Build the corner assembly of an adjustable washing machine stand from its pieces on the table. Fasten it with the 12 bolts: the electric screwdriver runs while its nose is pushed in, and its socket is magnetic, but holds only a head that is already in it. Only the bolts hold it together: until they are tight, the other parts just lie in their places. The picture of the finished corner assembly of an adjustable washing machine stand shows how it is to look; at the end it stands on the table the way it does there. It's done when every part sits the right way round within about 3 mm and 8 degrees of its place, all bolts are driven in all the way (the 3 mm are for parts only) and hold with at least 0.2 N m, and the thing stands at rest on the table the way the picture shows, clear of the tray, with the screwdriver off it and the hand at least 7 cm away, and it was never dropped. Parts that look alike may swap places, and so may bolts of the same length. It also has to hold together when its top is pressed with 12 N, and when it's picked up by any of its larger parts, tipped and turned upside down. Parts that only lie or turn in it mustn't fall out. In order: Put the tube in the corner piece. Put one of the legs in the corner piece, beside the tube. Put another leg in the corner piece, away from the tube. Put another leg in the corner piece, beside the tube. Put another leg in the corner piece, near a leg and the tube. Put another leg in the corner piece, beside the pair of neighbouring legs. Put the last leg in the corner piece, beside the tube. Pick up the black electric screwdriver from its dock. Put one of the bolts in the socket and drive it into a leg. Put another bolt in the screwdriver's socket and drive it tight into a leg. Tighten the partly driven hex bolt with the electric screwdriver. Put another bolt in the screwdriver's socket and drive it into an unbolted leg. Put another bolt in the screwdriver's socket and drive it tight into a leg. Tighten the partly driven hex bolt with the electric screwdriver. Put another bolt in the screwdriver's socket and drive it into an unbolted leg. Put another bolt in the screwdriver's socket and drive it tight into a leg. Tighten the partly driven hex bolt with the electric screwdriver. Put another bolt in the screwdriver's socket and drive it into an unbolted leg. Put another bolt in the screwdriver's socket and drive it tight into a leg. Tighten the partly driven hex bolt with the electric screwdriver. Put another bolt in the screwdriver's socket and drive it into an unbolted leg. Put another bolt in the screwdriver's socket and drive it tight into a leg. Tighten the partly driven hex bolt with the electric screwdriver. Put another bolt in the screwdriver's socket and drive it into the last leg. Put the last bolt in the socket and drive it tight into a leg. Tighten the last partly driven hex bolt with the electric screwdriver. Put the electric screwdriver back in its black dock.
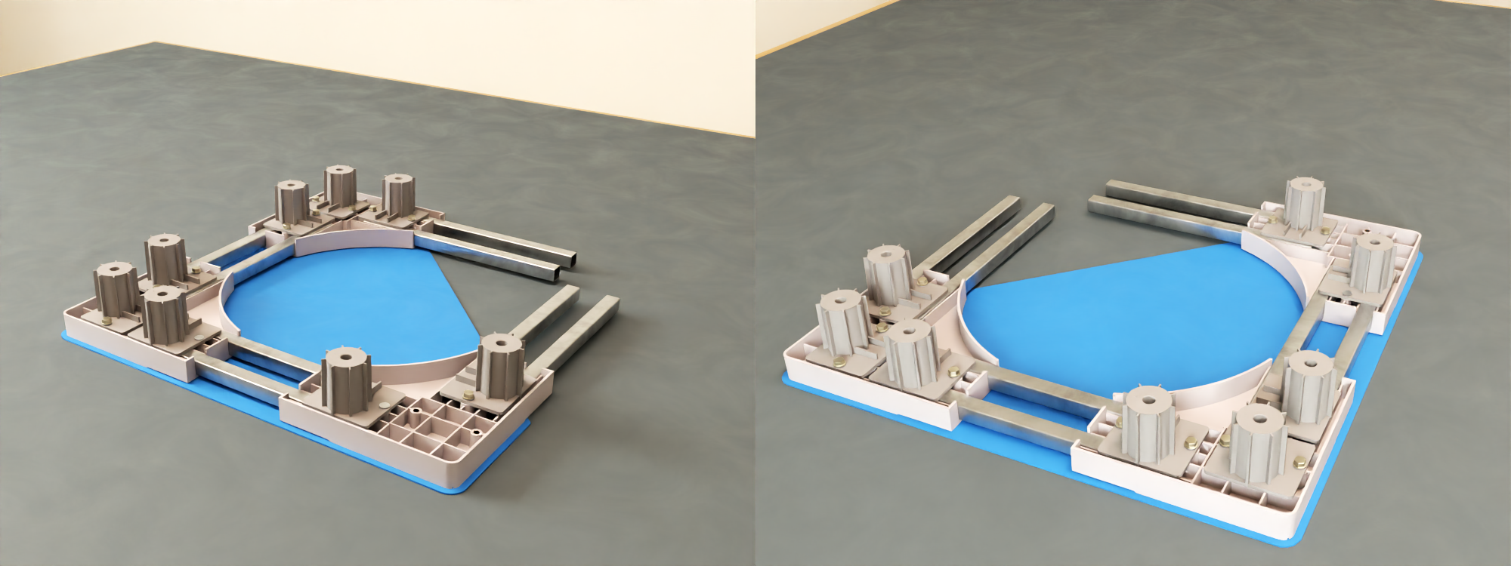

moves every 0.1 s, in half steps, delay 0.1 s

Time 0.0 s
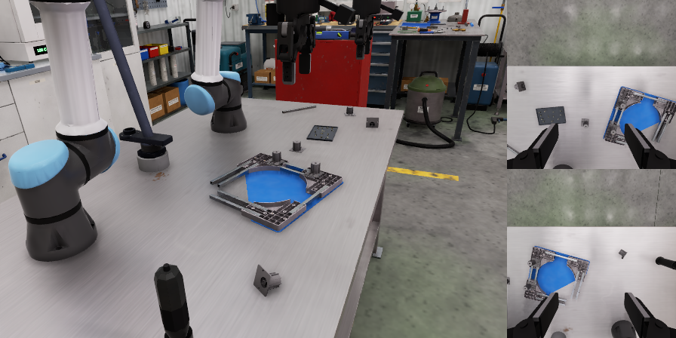C525 R519537428500600500459500409085 L577546529501600499459499409085

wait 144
R499504498498504501500 L499502506
R499514496498512504500 L497508521500496500500
R501526490496524508495 L494516542500492500495
R502540484491538511500 L490524564500490500500
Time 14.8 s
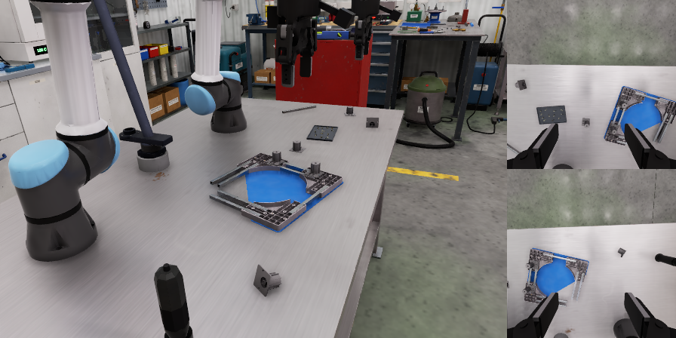C525 R519539427498600499453498412085 L576548532501600499461499408085

R501550480487548513497 L487528578500486500495
R500558478486554514500 L488532590500484500500
R499558477483556514496 L488532594500484500496
R499556474480556513500 L487532595502484499500
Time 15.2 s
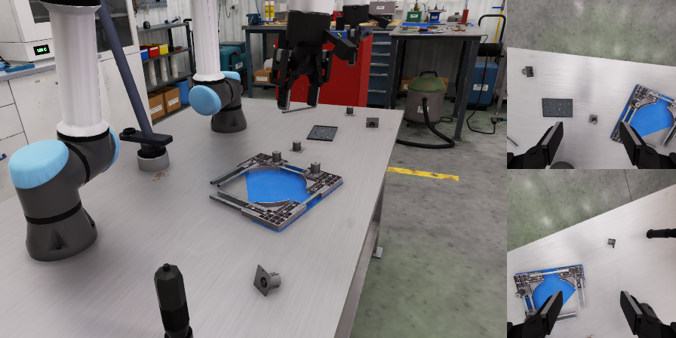C525 R519551422486599492425484436073 L574554550500600499470499405071

R498556472477556513496 L483532598502484499497
R500558471476554511500 L483534598502484499500
R501558473475552509496 L485534597503484501496
R498558472472552509500 L486536598501484502500
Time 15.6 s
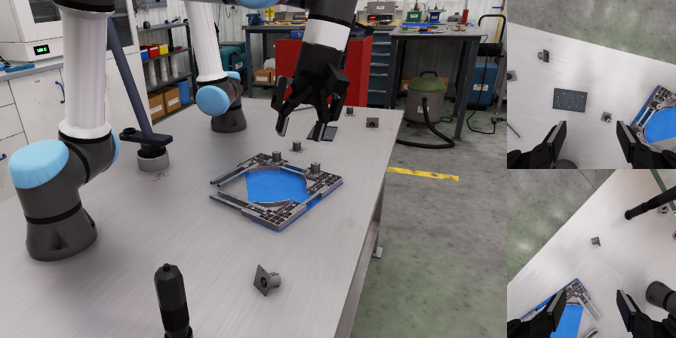C525 R519563416472595485408469477064 L570562572501600499483499402064

R497556473471552507497 L488534597500484500496
R498558472468552507500 L489534599502484499500
R498558472467550505496 L489532596503484501495
R499558474464548504500 L488534597503484501500
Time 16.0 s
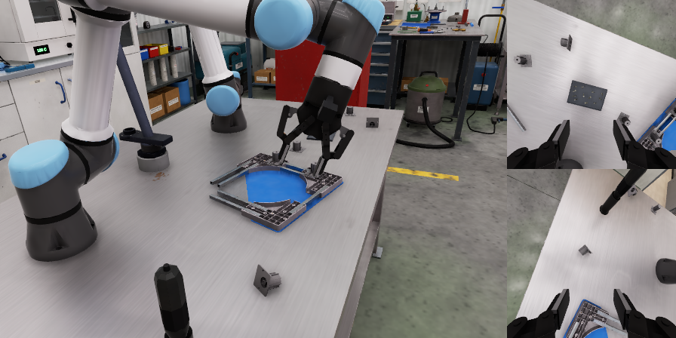C525 R519578409458588477411464527057 L567570596501600499496499400055

R498558475463548503496 L485536597503484501497
R499558477461546502500 L483536598503484501500
R499556477461544502496 L486532598502484499495
R501558476460544501500 L489532599502484499500
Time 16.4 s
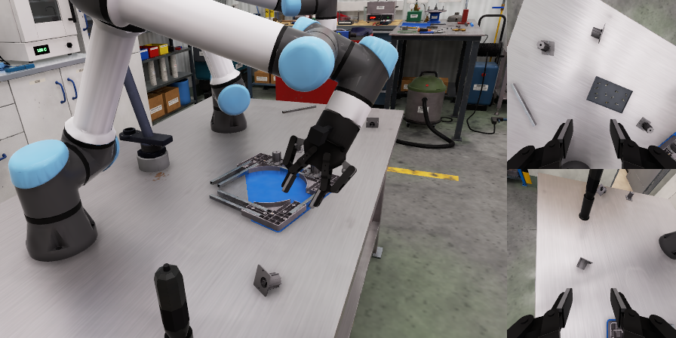C525 R518589405448580470425474561049 L564577615501600499507499400047

R501556473458542499497 L489534599503484501496
R501558476462536501500 L489536596503484501500
R499558481471526500500 L487536595503484501496
R499550491483514499500 L485536597503484501500
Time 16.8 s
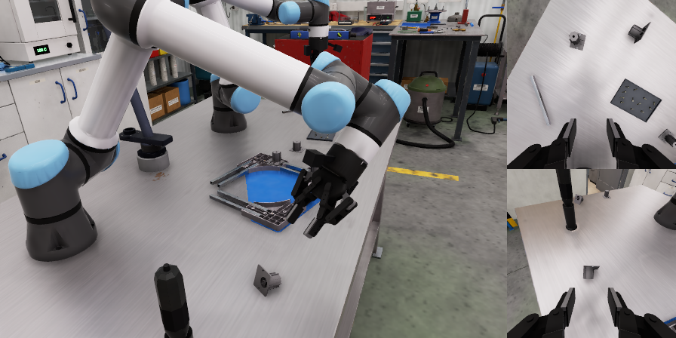C525 R518602399438571465447495585046 L562585636501600499519499402039

R501534497 L485536597503484501496
R500518500 L485536597503484501500
R500504500 L487536595501484502497
L487532593502484499500
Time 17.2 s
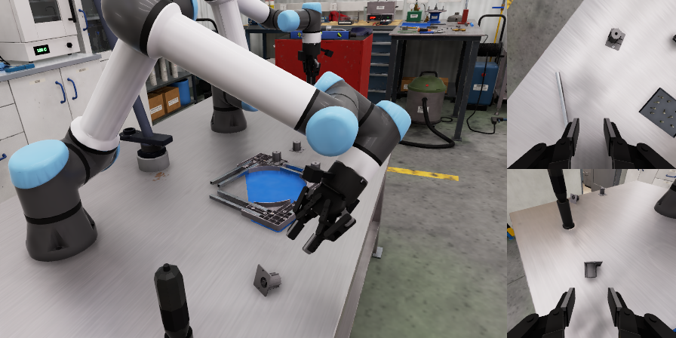C525 R518608398437569464450500587046 L557594660501600499532499405032

L488526583502486499500
L491520562503490501500
L495514539503494501500
L499506520
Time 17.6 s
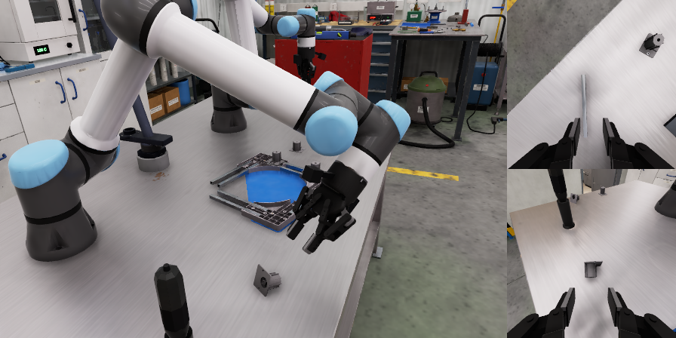C525 R518608398437569464450500587046 L555599674501600500540499408032

R500500500 L501502504503500501503
L502500499503500501503
L502500499500500500497
hold
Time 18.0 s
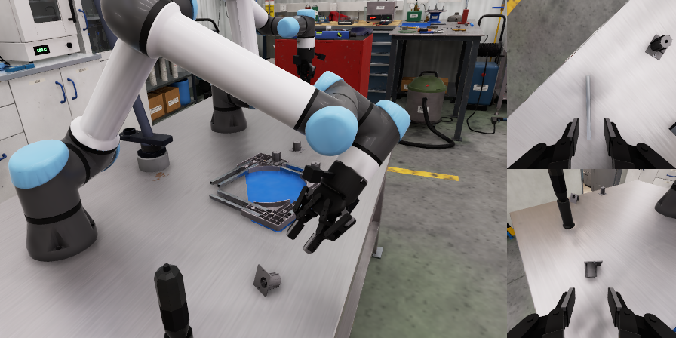C525 R518608399437569464450500587046 L555599674501600501540500408030

hold
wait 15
R493508497 L494510499
R483520492499496498500 L486528497500500500503
R470532484499494498500 L475550495
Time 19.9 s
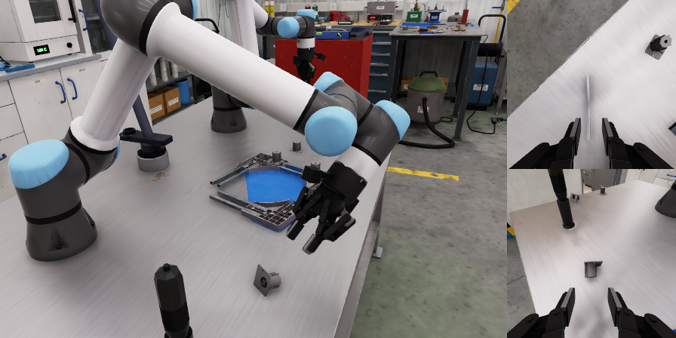C525 R518609398437569464450500587046 L555600674501600500540500408030

R461542478500492500500 L468566492500498500495
R461544478500492500500 L468572492
R468538481 L478566496
R476530485 L484558498
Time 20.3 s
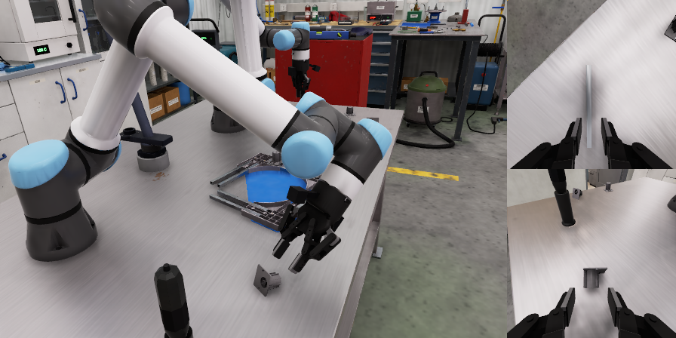C525 R510617394439569461446500584046 L549613673501600500541499409029

R482522488 L493544500
R487516492 L498532501
R488516493 L500524500
R492512496 L500514500
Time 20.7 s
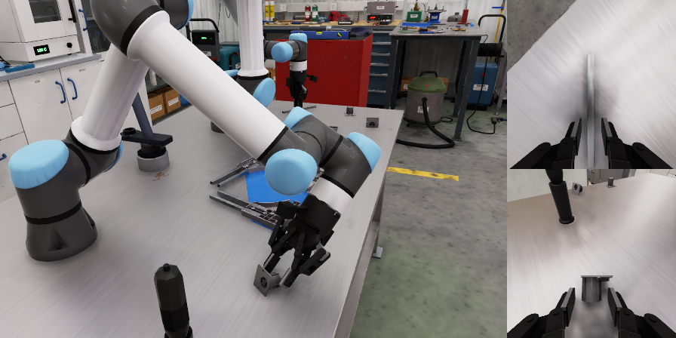C525 R506622391440569461445500584046 L547623673501600500541500409028

L500506500
hold
hold
R500500500502500499468 L500500500500500500472
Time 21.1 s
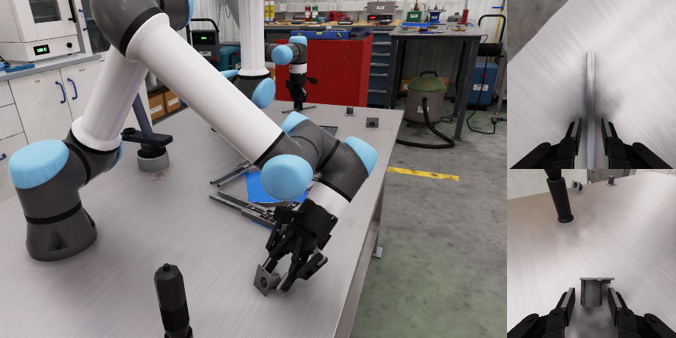C525 R505624390440569460445500584046 L547625673501600500541500409028

hold
hold
hold
hold
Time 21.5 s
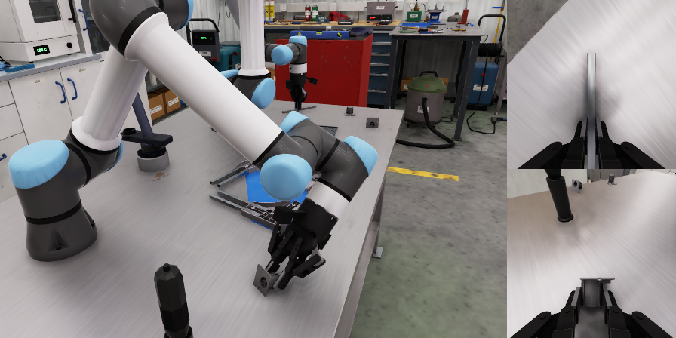C525 R505624390440570461445500584027 L547625673501600500541500409009

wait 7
L500496500
L500478500
L499458498500502500500
L499442488500506500500
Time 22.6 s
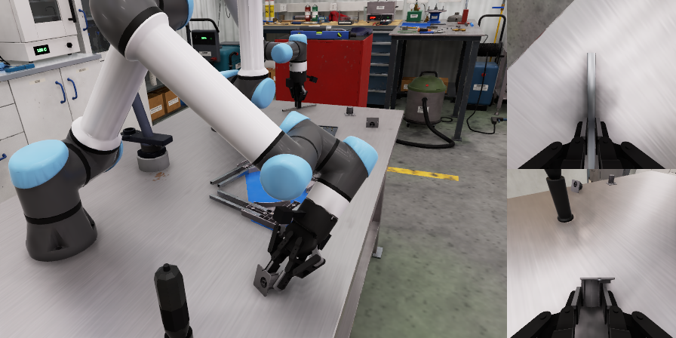C525 R505624390440570461445500584027 L547620673501600500540500408009

L498436472501512502500
L499448445501522502500
L502466420499530503500
L502480402499538503500
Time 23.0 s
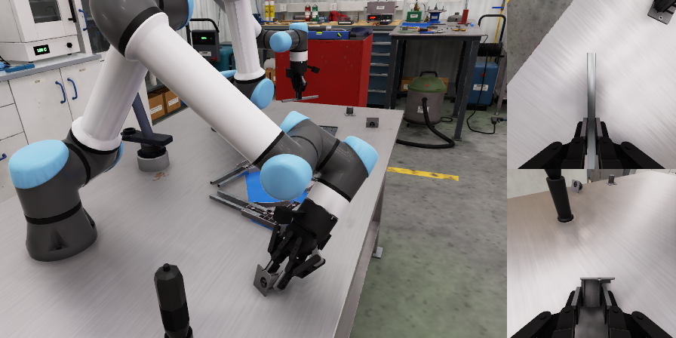C525 R505624390440570461445500584027 L547609661500600502526501403009

L500488395499542503500
L499494390499542503500
L501496386499542503500
L501494389499540503500
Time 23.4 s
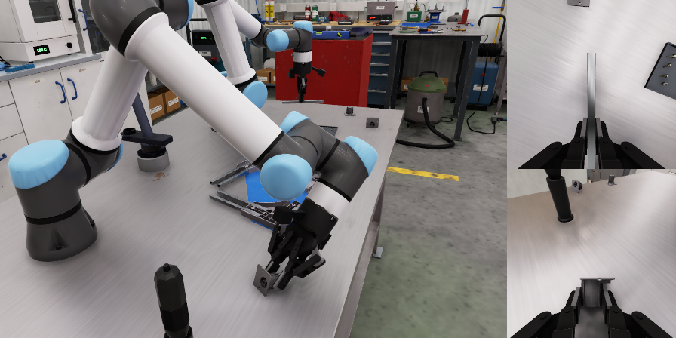C525 R505624390440570461445500584027 L547608641499600503498503400009

L498492389498542504500
L497492391498542504500
L498492393498542504500
L499492390498542504500
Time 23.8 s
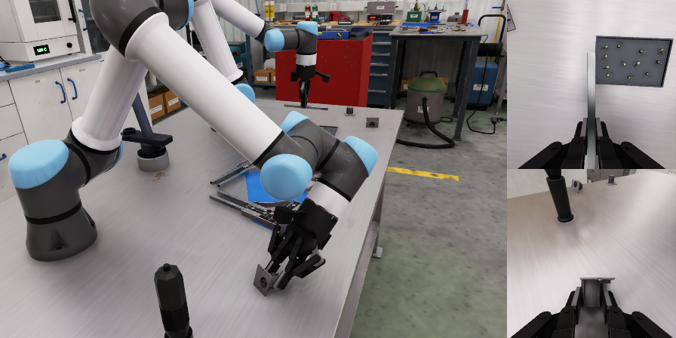C525 R505624390440570461445500584027 L547606616497600504468503405009

L499496390498542504500
L497498394495542503500
L495498391496542505500
L493498392496540505500
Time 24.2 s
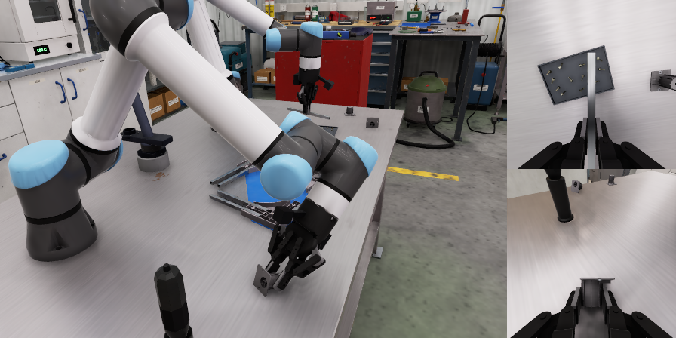C525 R505624390440570461445500584027 L546605593496600505440501420009

L490498391498542504500
L490498391496542505500
L489498390496542505500
L489498390496542505500
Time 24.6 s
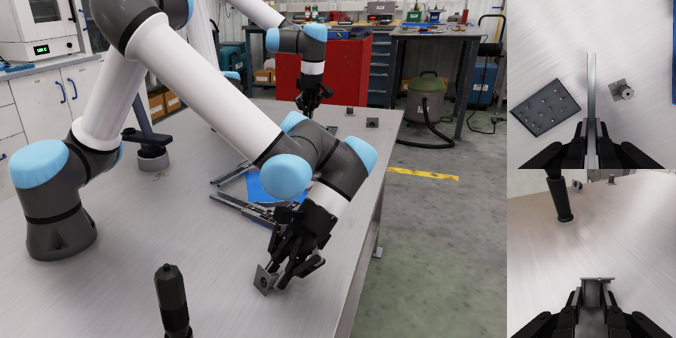C525 R505624390440570461445500584027 L543604566494600507416498446009

L489500390496542505500
L485504390494540506500
L481506392494540506500
L481506392496542505500
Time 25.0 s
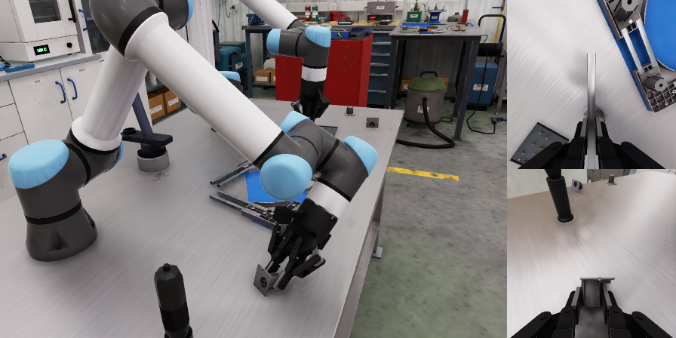C525 R505624390440570461445500584027 L540604542492599507403494475009

L480508391496542505500
L479510389494542506500
L481510388494540506500
L483508388496540508500
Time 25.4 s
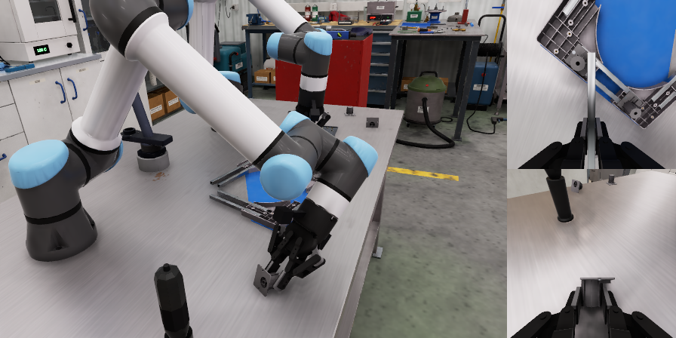C525 R505624390440570461445500584027 L536605521491599508400491503009

L482508390496540508500
L478510392494542506500
L478510395494542506500
L478506395494540506500
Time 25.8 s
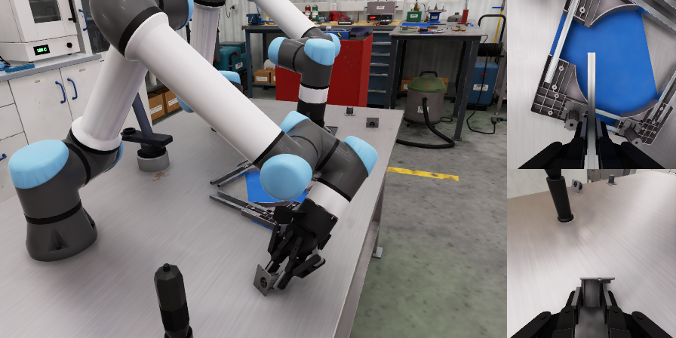C525 R505624390440570461445500584027 L532607498489599509407486533009

L477506397496540508500
L479512411496536505500
L482522426496528505500
L488530450497518502500
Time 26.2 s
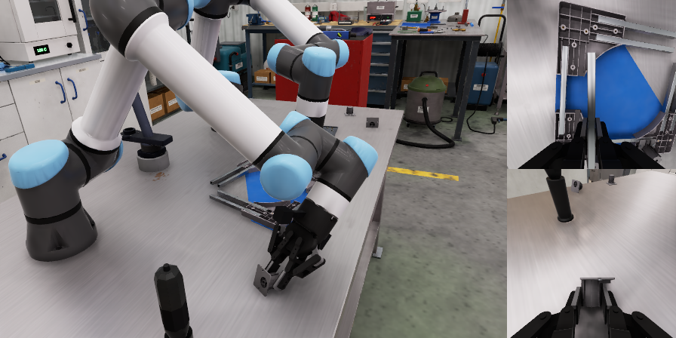C525 R505624391440570461445500584027 L527609477488599511421484559009

L495538474497510502500
L499540488
R500500500 L501536497498502501500
L502522499
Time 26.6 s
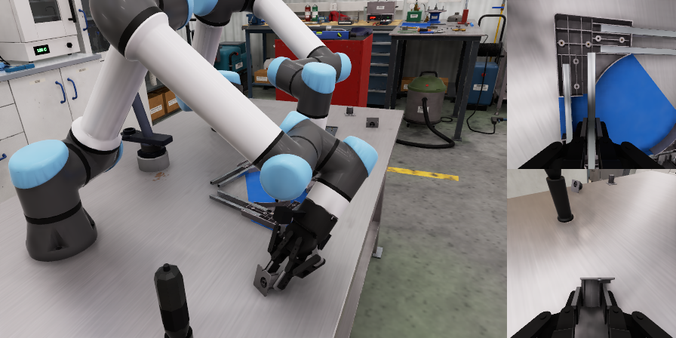C525 R505624390440570461445500584027 L526617471487599510426483565009

hold
L500500500
hold
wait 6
L504502502
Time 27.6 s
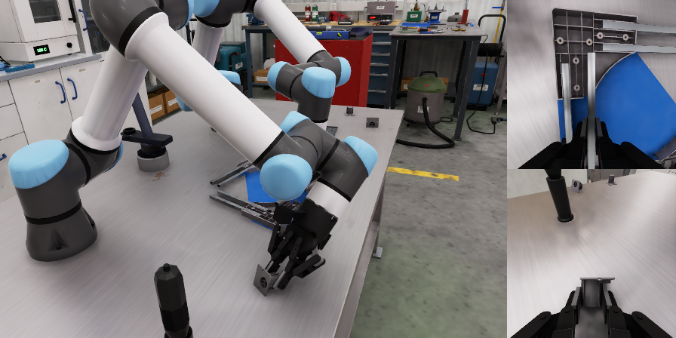C525 R505624391440570461445500584027 L526618471487599510426484565009

L505504504
L506506506
L508506504
L508506504
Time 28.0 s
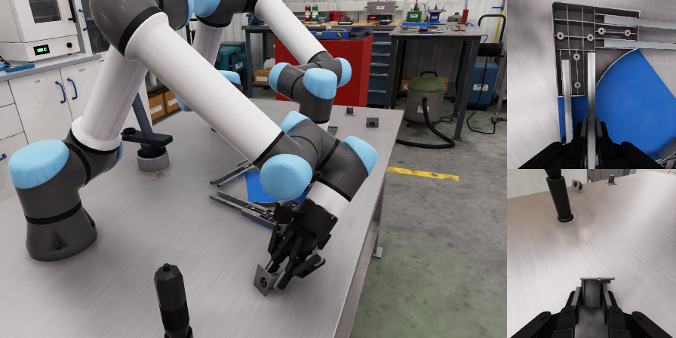C525 R505624391440570461445500584027 L527619472487599510426484565009

L505506504
L502504503
L501504502
L503502501
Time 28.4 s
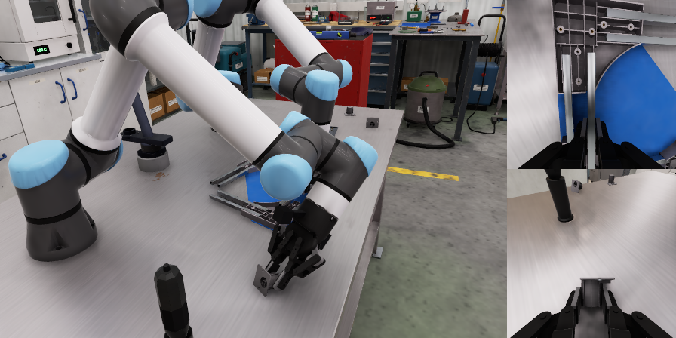C525 R505624390440570461445500584027 L528620473487599510426484565009

L503502498
L502502499
L502504499
L500504500494500492500
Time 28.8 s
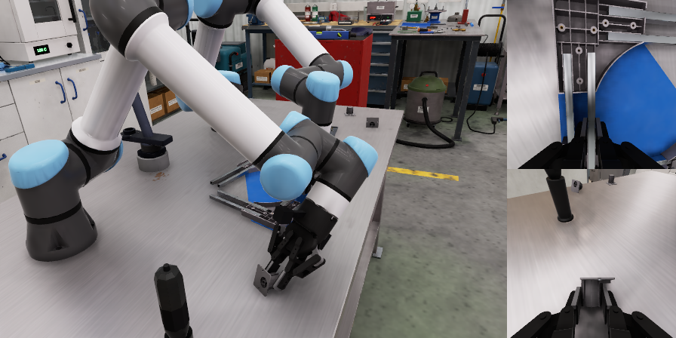C525 R505624390440570461445500584027 L528621473487599510426483565009

L498504501486500483500
L498504501483500482500
L499504503487500484500
L500506500492500491500
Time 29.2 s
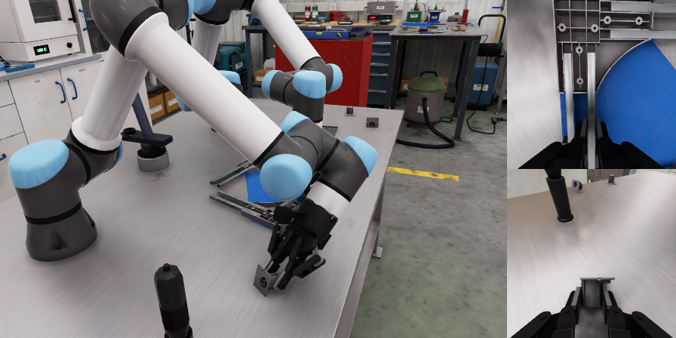C525 R505624390440570461445500584027 L528622473497600501424497565009

L500506500
L500508500
L497510499
hold
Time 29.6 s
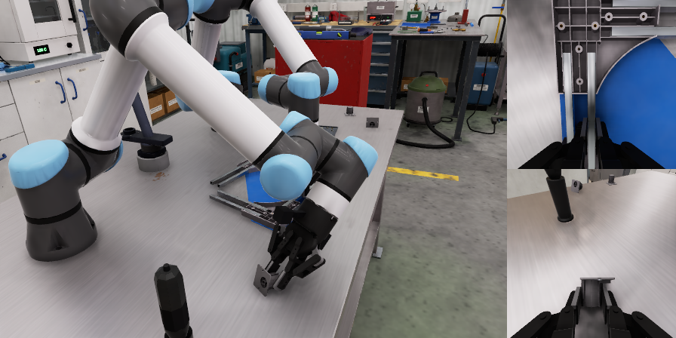C525 R505624391440570461445500584027 L528623473500600499424501565009

hold
hold
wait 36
R500498500 L500502500500500500514
R500484500 L500502500500500500508
